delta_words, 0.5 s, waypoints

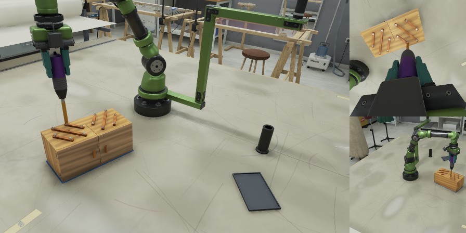R -312 290 709, 1 100 -2, -83 0 -56, 37. Camera 1348, 3 51 86, 100 -6 0

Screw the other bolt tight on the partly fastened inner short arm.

R left 1 down 3 tipaway 0 close 10
